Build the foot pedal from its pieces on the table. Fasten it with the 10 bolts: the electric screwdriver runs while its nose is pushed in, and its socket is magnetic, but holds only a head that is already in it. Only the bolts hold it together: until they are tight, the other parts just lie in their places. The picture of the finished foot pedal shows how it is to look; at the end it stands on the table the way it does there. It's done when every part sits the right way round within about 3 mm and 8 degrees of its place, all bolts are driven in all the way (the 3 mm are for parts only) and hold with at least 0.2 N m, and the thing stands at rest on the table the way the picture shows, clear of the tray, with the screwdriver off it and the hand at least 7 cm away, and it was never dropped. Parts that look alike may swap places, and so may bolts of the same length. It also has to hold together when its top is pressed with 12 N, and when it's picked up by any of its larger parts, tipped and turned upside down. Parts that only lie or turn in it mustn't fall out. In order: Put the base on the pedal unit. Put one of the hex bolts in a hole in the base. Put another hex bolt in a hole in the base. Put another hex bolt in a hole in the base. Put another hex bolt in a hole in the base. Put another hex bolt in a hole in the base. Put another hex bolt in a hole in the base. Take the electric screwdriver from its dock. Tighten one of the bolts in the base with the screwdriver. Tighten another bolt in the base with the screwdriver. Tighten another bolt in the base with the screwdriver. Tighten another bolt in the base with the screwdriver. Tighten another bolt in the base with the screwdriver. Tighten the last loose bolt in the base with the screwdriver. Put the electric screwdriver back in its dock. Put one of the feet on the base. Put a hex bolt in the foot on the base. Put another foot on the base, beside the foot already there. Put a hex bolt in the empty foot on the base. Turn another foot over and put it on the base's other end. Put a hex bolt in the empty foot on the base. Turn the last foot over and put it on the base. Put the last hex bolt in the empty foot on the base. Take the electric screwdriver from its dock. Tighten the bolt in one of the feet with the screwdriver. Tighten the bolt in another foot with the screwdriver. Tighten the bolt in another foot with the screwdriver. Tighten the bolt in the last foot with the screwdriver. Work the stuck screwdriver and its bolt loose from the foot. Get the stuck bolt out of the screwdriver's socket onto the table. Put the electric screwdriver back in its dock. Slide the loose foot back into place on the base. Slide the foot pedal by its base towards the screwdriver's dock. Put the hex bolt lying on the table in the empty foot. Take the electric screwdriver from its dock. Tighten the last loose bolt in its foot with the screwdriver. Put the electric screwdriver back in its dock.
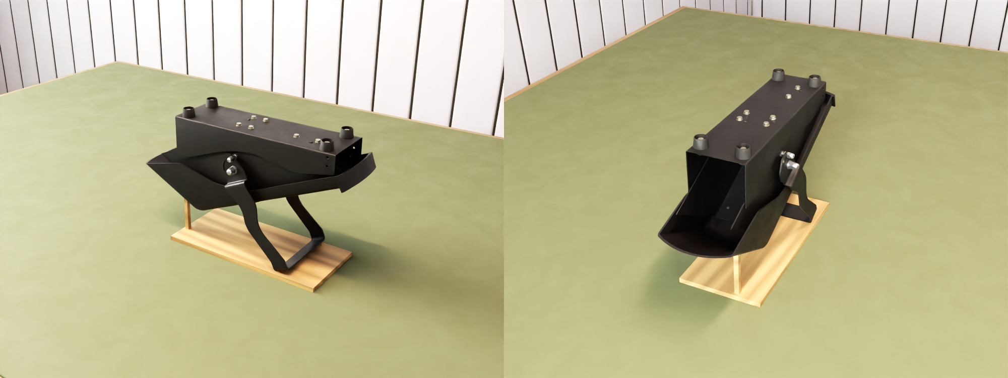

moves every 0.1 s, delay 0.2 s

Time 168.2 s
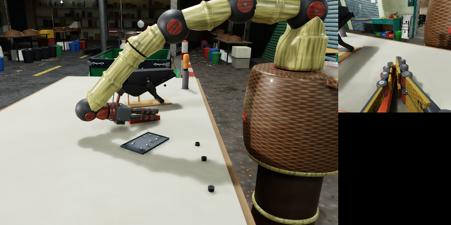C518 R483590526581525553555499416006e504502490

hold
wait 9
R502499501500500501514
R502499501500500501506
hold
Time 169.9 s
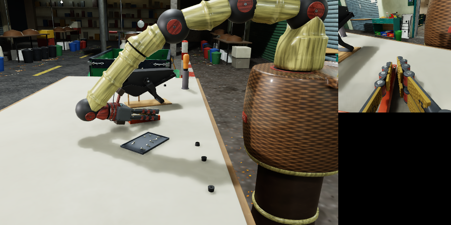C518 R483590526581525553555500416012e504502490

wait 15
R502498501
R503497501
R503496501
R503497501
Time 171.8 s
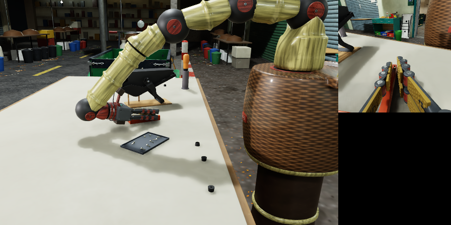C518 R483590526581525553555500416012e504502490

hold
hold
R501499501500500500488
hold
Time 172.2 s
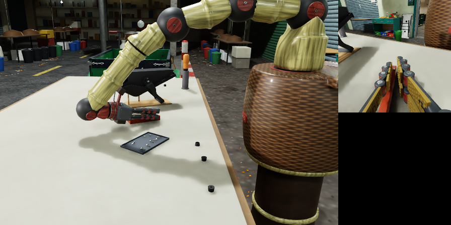C518 R484590527581525553555500416012e504501490

hold
hold
hold
hold
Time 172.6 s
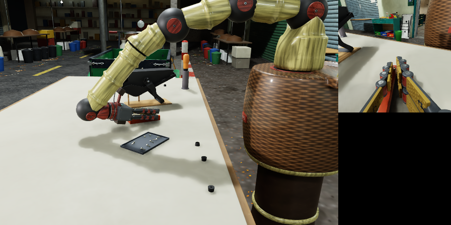C518 R484590527581525553555500416007e504501490

hold
hold
hold
hold
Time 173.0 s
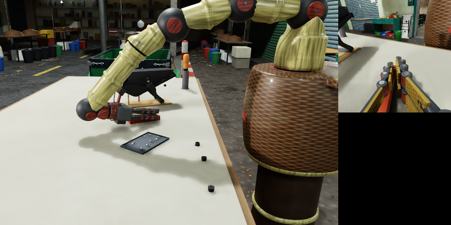C518 R484590527581525553555500416006e504501490

hold
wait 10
R501495501
R501489502499499501500
R501481504497499504500
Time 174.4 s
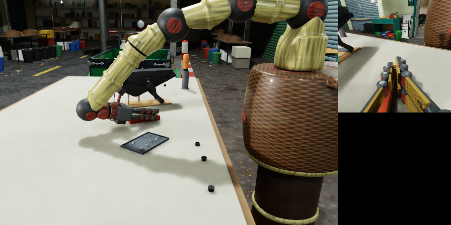C518 R484590527581525553555500416005e504501490

R501475506495498507500
R499468511493498512500
R498464514490497517500e505422509
R498461516488496520500
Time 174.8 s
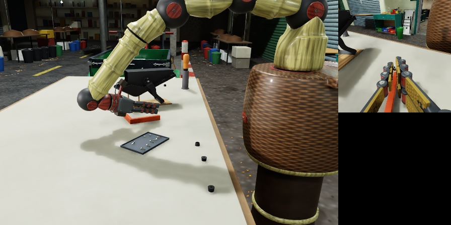C518 R483583528578532554557500418005e504490491

R498460516487494521500
R500462517486494521500
R499458518486493522500
R499456519486493522500
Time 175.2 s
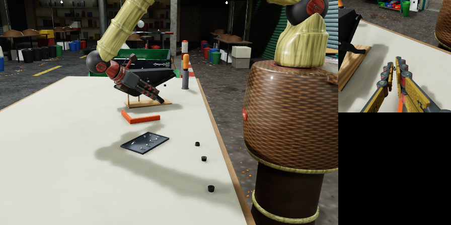C518 R483569534562559552562503422005e509455495

R501456521486492522500
R500457524486492522500
R499460529485491521500
R496467536485490520500
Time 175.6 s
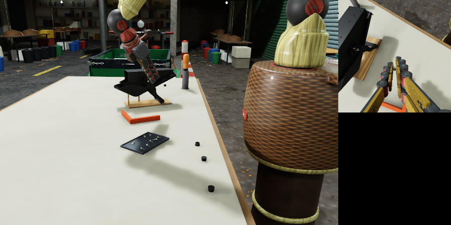C518 R482553542535583543569509428005e528422502

R493477543485489519500
R489487550486489518500
R486493555487488516500
R486497556488488514500
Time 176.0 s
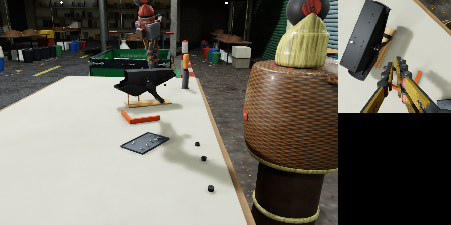C518 R480542557505596527575514436005e548403512

R486499554490488511500
R488503545493489508500
R490508533496492505500
R494512519498495503500
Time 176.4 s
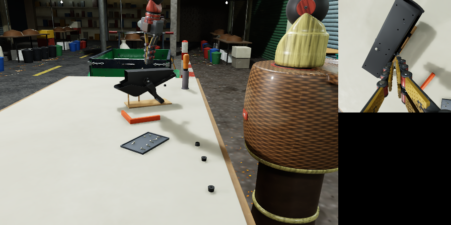C518 R473541578485598510582518446005e554402527

R497511508500497501500
R500508502
hold
hold
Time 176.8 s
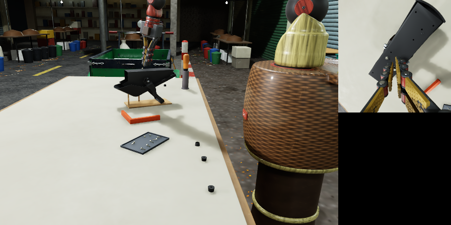C518 R471546586481598506585519451005e552407535

hold
hold
hold
hold
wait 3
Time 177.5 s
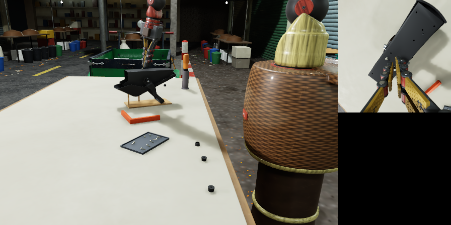C518 R471547586481598506585519451005e552408536

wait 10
R501499499
R500501499
R500503499
R500503499
R500503499
R500502498
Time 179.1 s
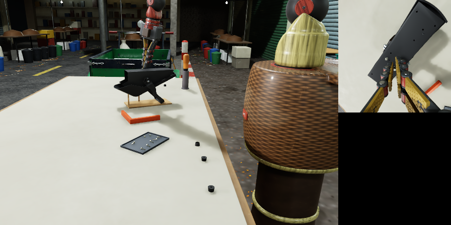C518 R471548586481598506585519451005e551409536

R500501498
R500500498
R500500498
R501500499
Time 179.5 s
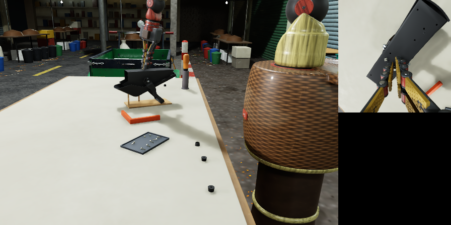C518 R470550586481598506585519451005e550410536

R501498499
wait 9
R501499499
hold
R501500499
hold
hold
hold
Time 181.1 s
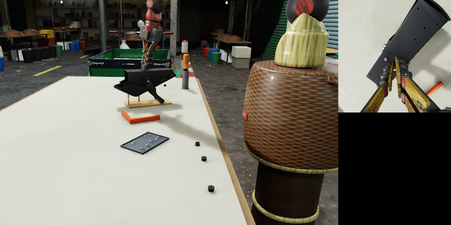C518 R470550586481598506585519451006e550410536

R501500498
R502500498
hold
R502500499
R502500500
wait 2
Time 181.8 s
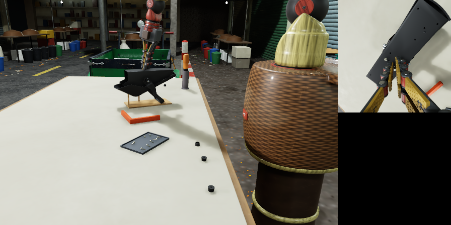C518 R470550586481598506585520451006e550410536

R501500500
hold
R500500499
hold
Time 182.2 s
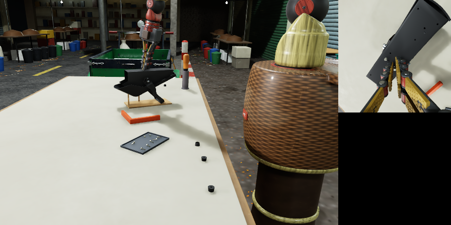C518 R470550586481598506585519451006e550410537

R501500498
hold
hold
hold
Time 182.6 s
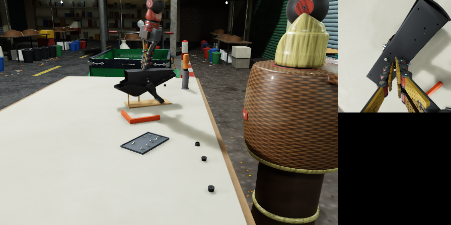C518 R470550586481598506585520451006e550410537

hold
hold
Re499507500
hold
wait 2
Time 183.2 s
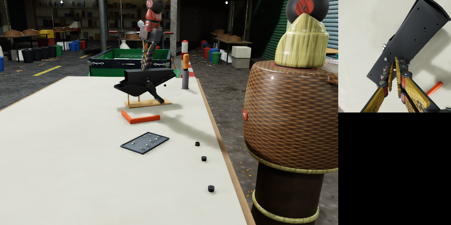C518 R470550586481598506585520451006e550410536

hold
hold
hold
R501499499
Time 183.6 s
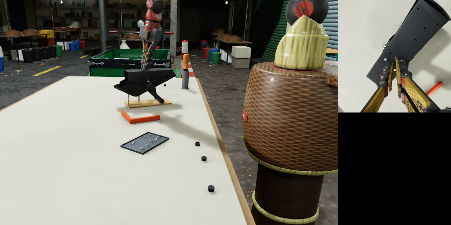C518 R470550586481598506585520451006e550411536

R500499499
R501500500
R502500500
R504499499
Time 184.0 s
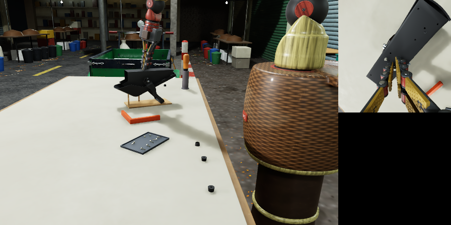C518 R470550586481598506585519451006e550411536

hold
hold
R501500498
R500500497
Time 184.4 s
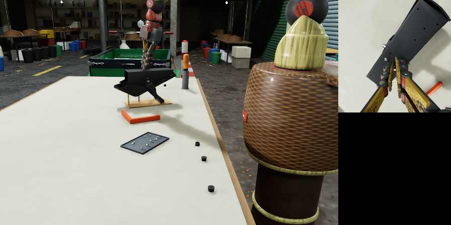C518 R470550586481598506585520451006e551411536

R499499497
R499499497
R498499498
R498499499
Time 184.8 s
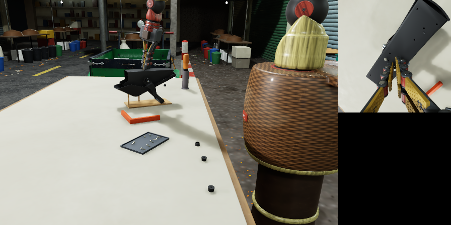C518 R470550585481598506585520451006e551411536

R499499501
hold
R501499502
R502499502
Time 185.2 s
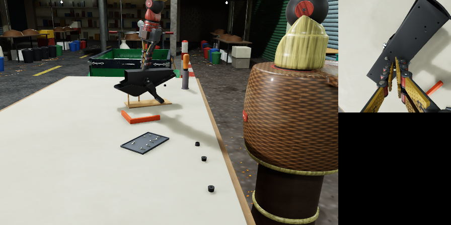C518 R469550585481598506585519451006e550411536

R503499502
R504499500
R504499499
R504499499
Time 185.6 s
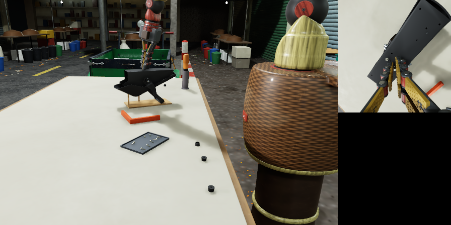C518 R469550586481598506585519451006e550411536

R503499498
R503499498
R502499497
R502499497
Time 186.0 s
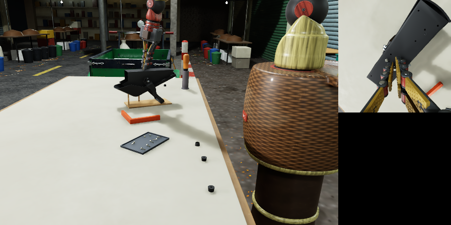C518 R470550586481598506585520451006e551411536

hold
R501499497
R500499497
hold
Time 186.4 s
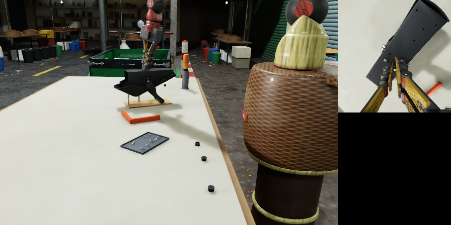C518 R471550586481598506585520451006e551411536

R499500497
R499499497
R498499498
R498499498
